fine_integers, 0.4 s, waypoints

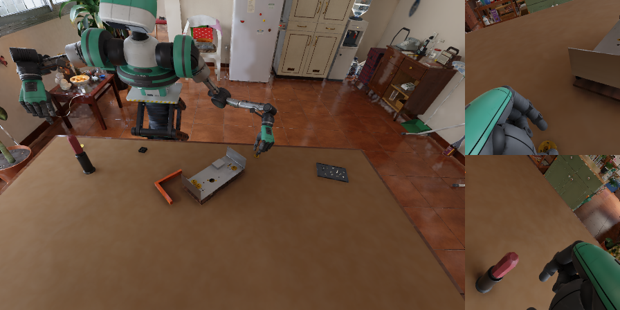R 446 -259 1019, 0 0 -100, 93 37 0, 23, tips 15 21 124, 15 74 125, 7 44 74, -10 40 66, -21 39 59. L 331 586 799, 16 -34 -93, -97 -22 -9, 15, tips 15 -25 125, 15 -67 125, 6 -43 74, -10 -40 66, -21 -39 59. Base. Camera 1151 408 1515, -74 5 -68, 0 100 7
44555,-25854,101869,17631,26001,-69,2304,1512,2085,12404,1515,7366,12549,665,4412,7386,-981,4020,6598,-2143,3889,5948,33087,58578,79907,22714,-18482,5134,1487,1498,-2548,12454,1528,-6721,12538,637,-4348,7406,-972,-4021,6602,-2123,-3874,5924,0,0,0

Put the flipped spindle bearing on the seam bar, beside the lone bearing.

44558,-25848,101907,17630,26000,-54,2249,1522,2073,12405,1455,7296,12558,663,4410,7393,-985,4028,6598,-2133,3880,6002,33098,58550,80127,23196,-21784,2689,625,1586,-3200,12364,1623,-6242,12446,642,-4351,6912,-968,-4023,6096,-2034,-3936,5556,4,-2,1
